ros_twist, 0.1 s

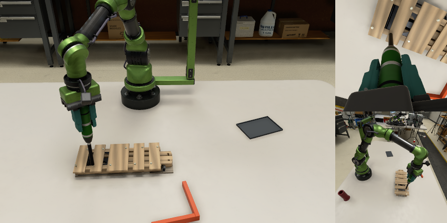R 455 -127 201, 1 0 -100, -56 83 -1, 31. Camera 1177 86 723, -83 2 -56, 3 100 0

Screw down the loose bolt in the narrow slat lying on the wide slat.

twist: {linear: {x: 0.001, y: -0.006, z: -0.005}, angular: {x: 0.00, y: 0.00, z: 0.00}}
gripper: {position: 0.000}
